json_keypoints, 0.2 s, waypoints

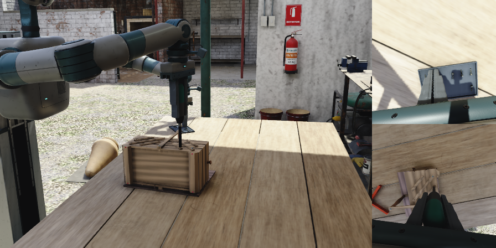R 659 -130 1039, 1 0 -100, -34 -94 0, 32. L 482 657 777, 0 0 -100, 56 -83 0, 2. Base. Camera 962 -1292 1329, -23 94 -26, 97 23 -2
{"right": {"points": [657.8, -129.8, 1158.7, 667.5, -105.5, 1038.7, 649.5, -154.7, 1038.7]}, "left": {"points": [482.1, 657.0, 896.8, 487.8, 648.3, 776.7, 475.7, 666.1, 776.8]}, "base": [0.0, 0.0, 0.000]}

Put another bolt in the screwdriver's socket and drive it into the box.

{"right": {"points": [658.0, -129.7, 1154.2, 666.1, -109.9, 1034.2, 651.5, -149.8, 1034.1]}, "left": {"points": [485.0, 649.6, 937.3, 490.2, 637.8, 817.6, 478.4, 654.2, 817.2]}, "base": [0.0, -0.1, 0.000]}
